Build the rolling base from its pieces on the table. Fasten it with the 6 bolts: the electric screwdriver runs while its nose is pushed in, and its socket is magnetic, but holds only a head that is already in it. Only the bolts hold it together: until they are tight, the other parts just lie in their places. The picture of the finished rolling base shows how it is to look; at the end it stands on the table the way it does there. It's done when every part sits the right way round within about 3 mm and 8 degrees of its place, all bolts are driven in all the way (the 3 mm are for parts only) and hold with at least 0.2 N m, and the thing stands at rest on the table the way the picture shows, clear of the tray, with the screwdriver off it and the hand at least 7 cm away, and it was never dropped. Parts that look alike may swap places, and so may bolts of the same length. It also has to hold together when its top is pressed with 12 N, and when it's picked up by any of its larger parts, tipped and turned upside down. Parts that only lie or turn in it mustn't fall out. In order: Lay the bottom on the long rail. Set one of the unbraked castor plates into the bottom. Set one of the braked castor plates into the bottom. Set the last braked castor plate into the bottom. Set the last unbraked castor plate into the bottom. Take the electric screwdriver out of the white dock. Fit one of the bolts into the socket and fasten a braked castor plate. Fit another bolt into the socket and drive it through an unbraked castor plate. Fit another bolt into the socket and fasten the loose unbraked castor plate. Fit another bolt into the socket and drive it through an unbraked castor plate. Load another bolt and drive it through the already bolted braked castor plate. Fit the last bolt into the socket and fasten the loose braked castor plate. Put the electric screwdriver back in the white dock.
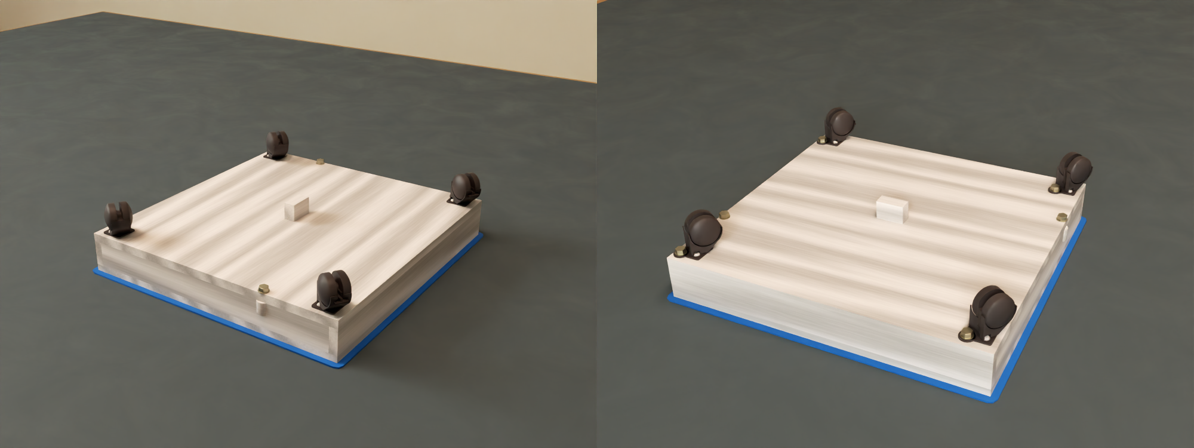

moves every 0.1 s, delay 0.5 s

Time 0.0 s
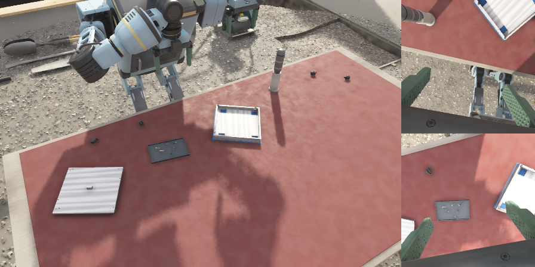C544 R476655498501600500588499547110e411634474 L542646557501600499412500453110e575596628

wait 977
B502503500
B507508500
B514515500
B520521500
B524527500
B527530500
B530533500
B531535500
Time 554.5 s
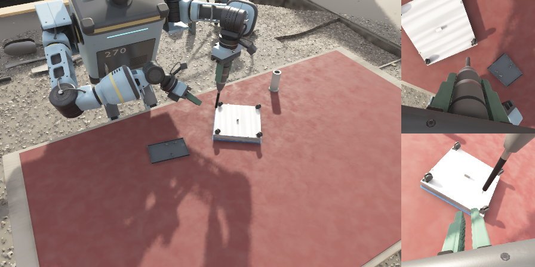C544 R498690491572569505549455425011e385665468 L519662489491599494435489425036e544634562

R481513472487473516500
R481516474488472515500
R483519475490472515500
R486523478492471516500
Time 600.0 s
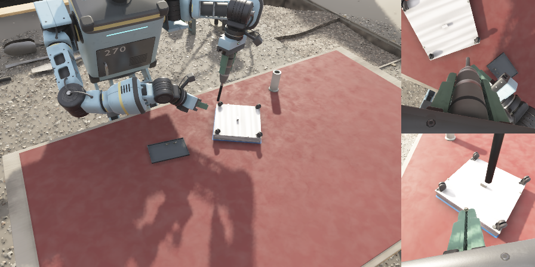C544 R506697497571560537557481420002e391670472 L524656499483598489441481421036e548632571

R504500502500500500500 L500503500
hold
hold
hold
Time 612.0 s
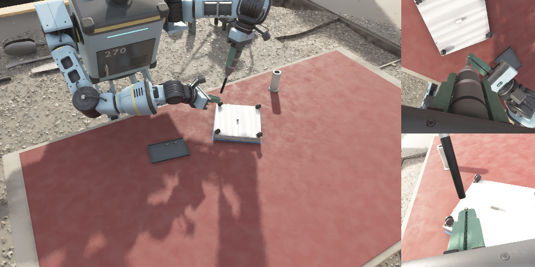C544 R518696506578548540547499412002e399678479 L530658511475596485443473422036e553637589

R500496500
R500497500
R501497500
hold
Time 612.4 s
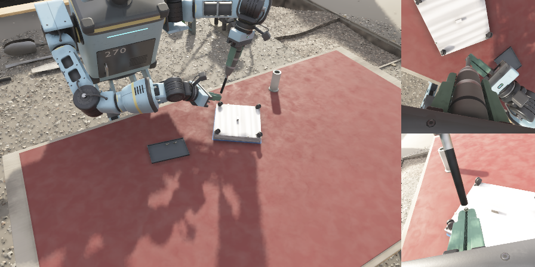C544 R519693507578548540547498412002e400677479 L530658511475596485443473422036e553637589

R501497501
R501495501 L500499500500500501500
R501494501
R502495501 L499501500
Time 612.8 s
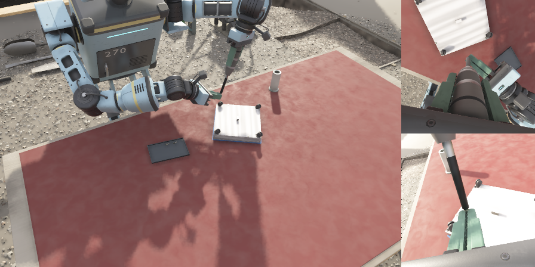C544 R520692507578548540547499412002e401676479 L530658511475596485443473422036e553637589

R502495502
R502495502
hold
hold
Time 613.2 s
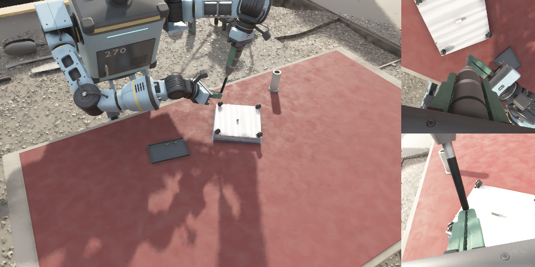C544 R520691507578548540547499412002e401675479 L530657511474595485443472422036e553637589

R500498501
R499501500
R499502500
hold
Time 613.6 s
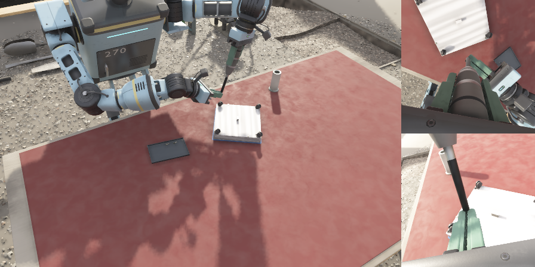C544 R520690507578548540547499412002e402674479 L530657511475595485443472422036e553637589

hold
hold
hold
Re501506503
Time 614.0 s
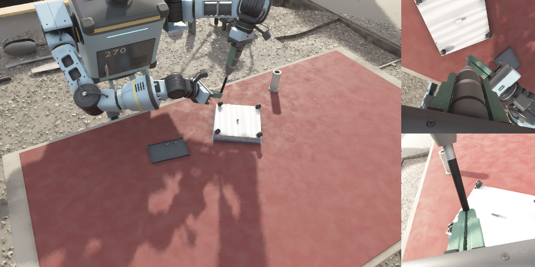C544 R520691507578548540547499412002e401675479 L530657511474595485443472422036e553637589

Le500497501
hold
hold
hold
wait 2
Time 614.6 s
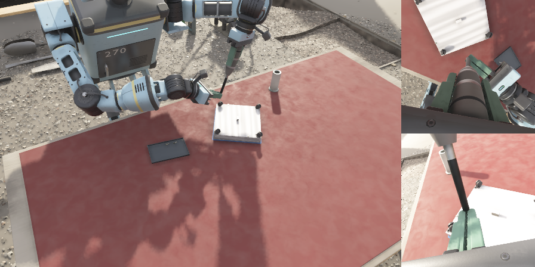C544 R520691507578548540547499412002e401676480 L530658511474595485443472422036e553637589

hold
hold
hold
hold
hold
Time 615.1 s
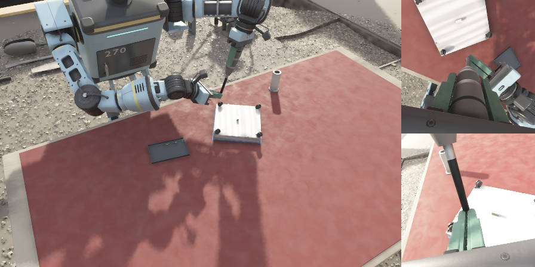C544 R520691507578548540547499412002e401676480 L530658511474595485443472422036e553636589

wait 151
R501500501500500500514
R501500501500500500511
R500500500
hold
R495500497
R488499493
R480498487503503504500 L497498504501500499500
R473499482508508511503 L491499510502500497500
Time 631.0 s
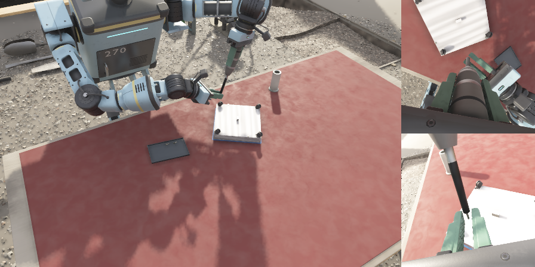C544 R520691507578548540547499412013e402676480 L529658511474595485443472422036e553636589

R471499481512512518500 L485502518503500494500
R473500483515516522496 L481508525504500491500
R475499484515518524500 L481519526506500489500
R476501483515520524500 L484531522508499488500
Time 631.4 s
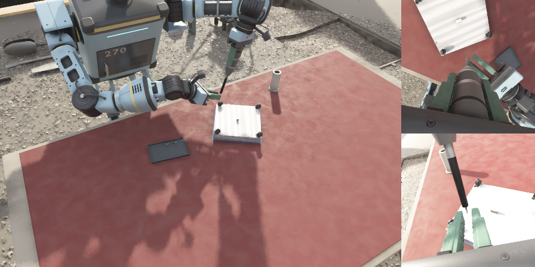C544 R517691505578548540546499411013e399676479 L530658511474595485443472422036e553636589

R476501482514521524500 L490536515507499488500
R475502480513523523500 L495533508505500491500e500505498
R475502481512524522500 L499526504503500495500
R475503481511525522500 L500520502
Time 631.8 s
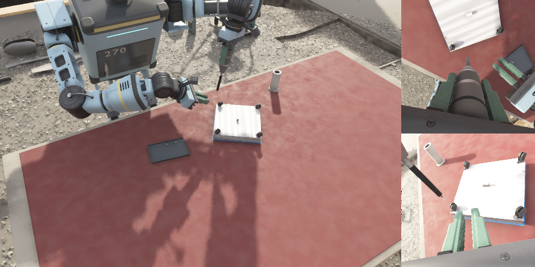C544 R505690498571561536524527407012e391672473 L523661520485598490441482421036e554636592

R476505482509526522500 L500513501
R476505481508526521500 L500504500
R476508481507527520500
R476511481506529519500
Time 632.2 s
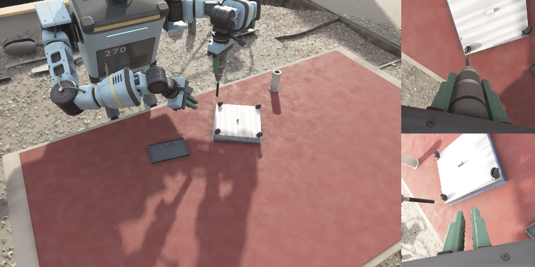C544 R494690490559576529482547414012e388665469 L519675525500600498440499420036e554638593

R478512482504530518500
R479514484503529517500
R480517485502530517500
R481520486500531516500
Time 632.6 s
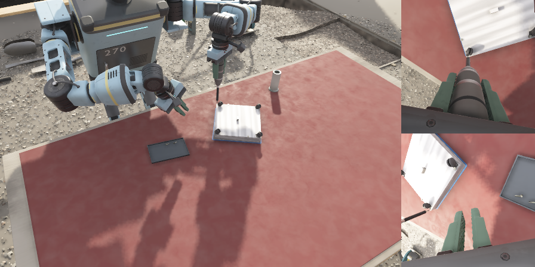C544 R484693482543588521438546437012e385658467 L519680525501600499440500420036e554640593

R484522487498531515500
R486523488497531515500
R489526491497528513500
R493531493497522509500
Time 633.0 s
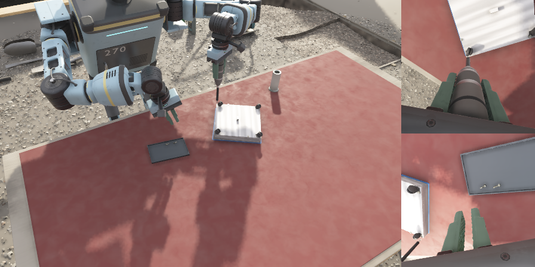C544 R475698475526596513408529474012e384655466 L519680525501600499440500420036e554640593

R495531495497515506500
R498525499
R500516501
L500499501
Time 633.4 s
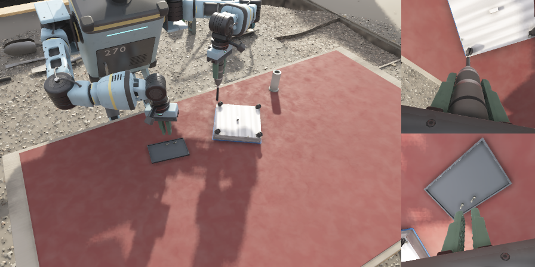C544 R468708469508600503402507519012e386655466 L519680525501600499440500420036e554640593

R499501500
hold
hold
R500500500
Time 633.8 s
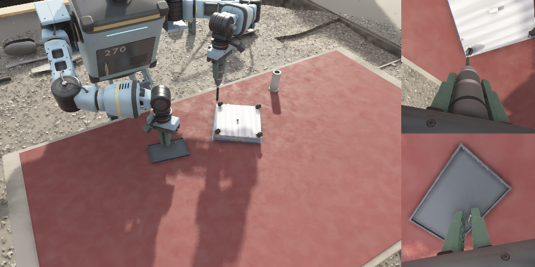C544 R467720468501600499407501536012e389660468 L519680525501600499440500420036e554640593

hold
hold
hold
hold
hold
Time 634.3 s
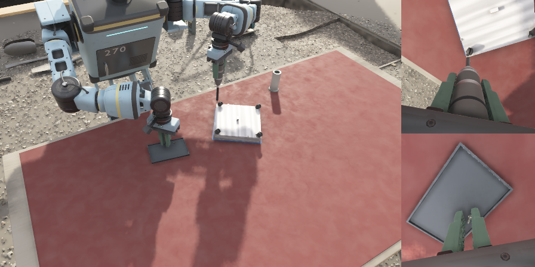C544 R467721468501600499407501536012e389661469 L519680526501600499440500420036e554640593

hold
hold
hold
hold
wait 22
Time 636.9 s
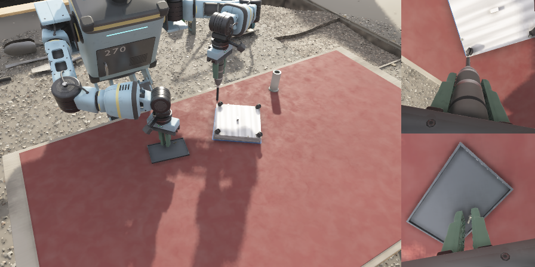C544 R467721468501600499407501536012e389661469 L519680526501600499440500420036e554640593

hold
hold
hold
hold
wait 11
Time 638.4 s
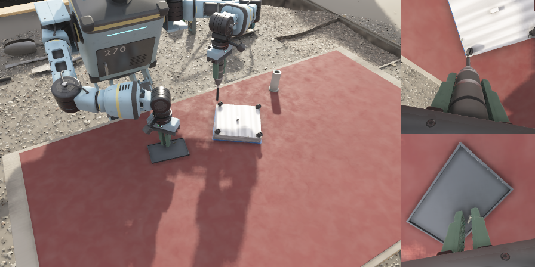C544 R467721468501600499407501536012e389661469 L519680526501600499440500420036e554640593

hold
hold
hold
hold
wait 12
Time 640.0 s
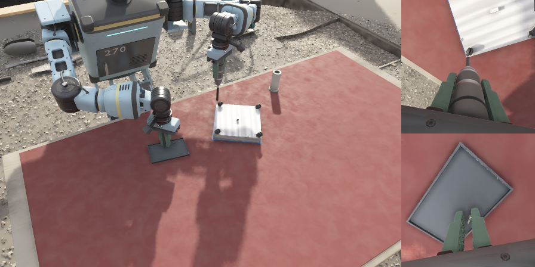C544 R467721468501600499407501536012e389661469 L519680526501600499440500420036e554640593

L501500500
L503502499
L504503499
L502503499
L500503500
R500500500 L499502500
L500502501
hold
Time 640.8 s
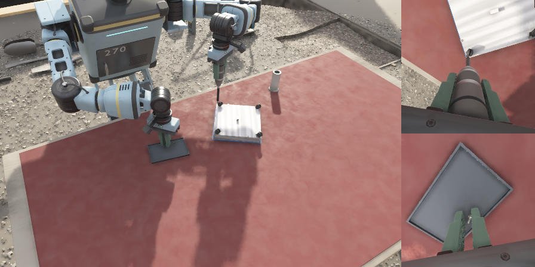C544 R467721468501600499407501536012e389661469 L520681525501600499440499420036e554641593

L500502500
hold
hold
hold
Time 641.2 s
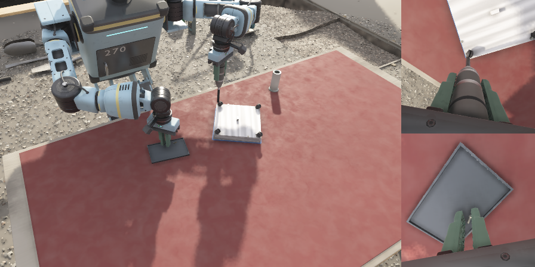C544 R467721468501600499407501536012e389661469 L520682525501600499440499420036e554641594

hold
Le499518496
hold
hold
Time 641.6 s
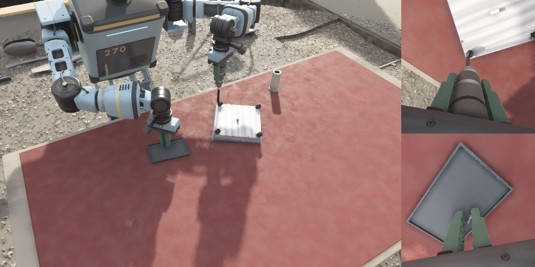C544 R467721468501600499407501536012e389661469 L520682525501600499440499420036e554641594

L500498500
hold
hold
hold
hold
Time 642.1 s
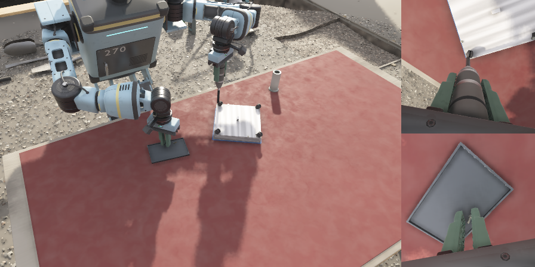C544 R467721468501600499407501536012e389661469 L521683525501600499440500420036e554646593

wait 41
L500500500
L501502500
L501504501
L500504501
L500505500
L500505500
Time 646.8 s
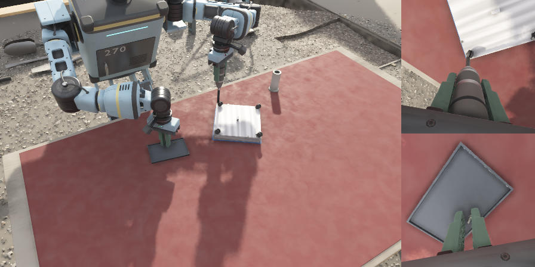C544 R467721468501600499407501536012e389661469 L521683525501600499440500420036e554646593

hold
L500503500
L500504500
hold
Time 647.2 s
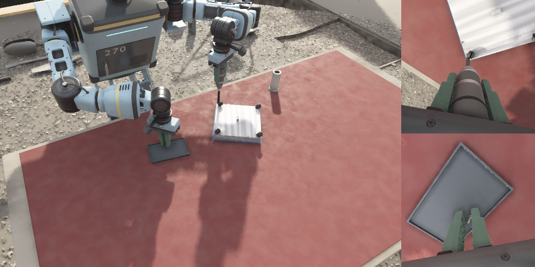C544 R467721468501600499407501536012e389661469 L521684525501600499440499420036e554646593

hold
hold
hold
hold
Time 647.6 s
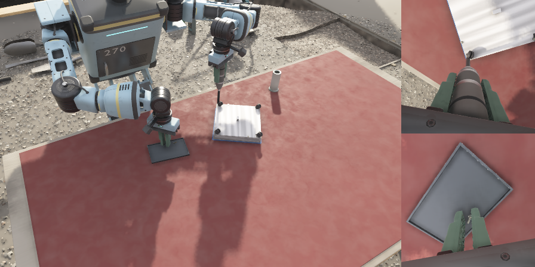C544 R467721468501600499407501536012e389661469 L521685525501600499441499420036e554647593

hold
Le498521496
L500504500
hold
